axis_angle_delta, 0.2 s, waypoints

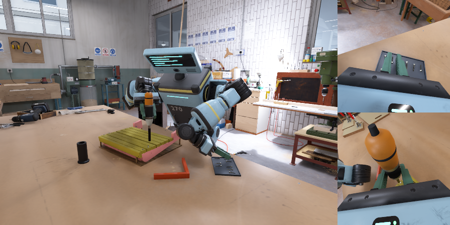R 665 185 966, 52 64 -57, 78 -63 1, 35. L 483 460 794, -48 72 -50, 84 55 0, 13. Base. Camera 1240 719 1153, -78 -59 -22, -60 80 0

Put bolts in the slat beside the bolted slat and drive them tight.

right position: 0.1 0.5 -0.6; rotation: 0.42 0.04 0.91 1.5; gripper: 0.0
left position: 0.0 0.0 0.0
base: 0.0 0.0 0.0
